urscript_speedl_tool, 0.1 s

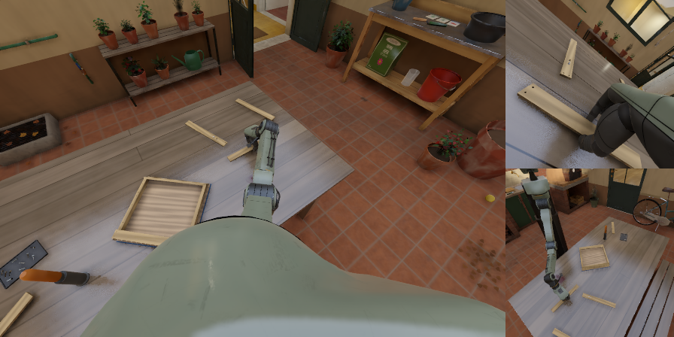R -5 814 686, 3 100 3, -52 -1 86, 18, tips 19 28 149, 20 77 150, 9 54 76, -13 52 67. Base. Head -12 57. Camera 836, 0 84 55, 100 0 0

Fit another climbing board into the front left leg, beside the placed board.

speedl(in_tool([-0.007, -0.002, -0.072, 0.00, 0.00, 0.00]), a=5)
rq_move(249)
set_thumb([0.000, 0.000, 0.000])
set_index([0.000, 0.000, 0.000])
set_middle([0.000, 0.000, 0.000])
set_ring([0.000, 0.000, 0.000])
set_base([0.000, 0.000, 0.00])
set_head([0.00, 0.00])
